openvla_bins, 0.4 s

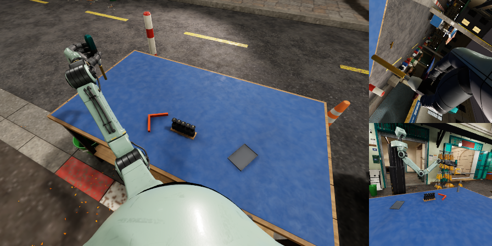R -413 -313 716, 21 -68 70, -98 -16 14, 24, tips 20 32 149, 27 75 150, 6 75 150, -16 73 146. Base. Camera 819, 0 -61 -79

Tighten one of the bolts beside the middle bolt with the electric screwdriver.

197 151 119 126 130 128 19 128 128 128 128 128 128 128 128 128 128 128 128 128 128 128
